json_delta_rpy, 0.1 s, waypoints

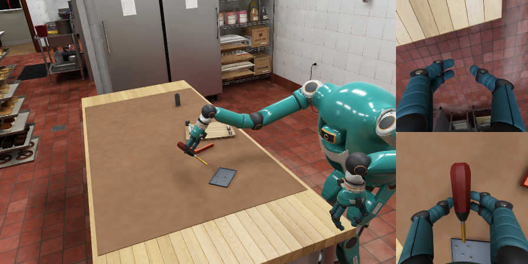R 738 -335 883, 47 -18 -87, -69 -69 -23, 24, tips 0 -21 145, 12 20 146, -12 20 146. L 411 399 893, 0 0 -100, -96 27 0, 29, tips 0 24 145, 12 -22 146, -12 -23 146. Base. Camera 1092 1000 1669, -26 -85 -45, -94 33 -7

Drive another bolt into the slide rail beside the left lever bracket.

{"right": {"position": {"x": 10.4, "y": 35.6, "z": -19.2}, "rotation": {"roll": 5.1, "pitch": 3.0, "yaw": -0.9}, "grip": 0.08, "thumb": {"thumb_x": 0.0, "thumb_y": 21.2, "thumb_z": -9.0}, "index": {"index_x": 0.0, "index_y": -17.2, "index_z": -6.1}, "middle": {"middle_x": 0.0, "middle_y": -17.3, "middle_z": -6.3}}, "left": {"position": {"x": -0.3, "y": 0.5, "z": 0.4}, "rotation": {"roll": -0.2, "pitch": 0.1, "yaw": 0.0}, "grip": 0.24, "thumb": {"thumb_x": 0.0, "thumb_y": -0.1, "thumb_z": 0.0}, "index": {"index_x": 0.0, "index_y": -0.9, "index_z": -0.1}, "middle": {"middle_x": 0.0, "middle_y": -0.1, "middle_z": -0.1}}, "base": {"forward": 0.0, "left": -0.3, "turn_left": 0.0}}
